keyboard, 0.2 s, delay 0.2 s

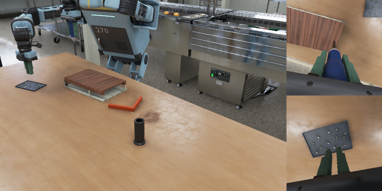R -636 525 1369, 0 100 1, 89 0 -46, 12. L -379 322 1412, 0 100 0, -80 0 60, 34. Base. Camera 619, 0 44 90, 100 0 0

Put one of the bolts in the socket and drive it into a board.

R> d2 f15 s3 e1 L> x14
